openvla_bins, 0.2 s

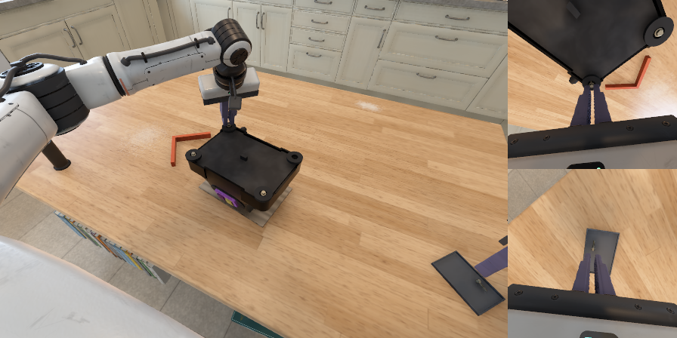R 479 202 499, 0 69 73, -93 27 -26, 9. L -72 -138 681, -12 34 93, -95 24 -21, 7. Base. Head 25 47. Camera 558, 0 -68 -73

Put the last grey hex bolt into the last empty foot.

128 128 128 128 128 128 19 128 129 129 128 128 128 0 128 128 128 128 128
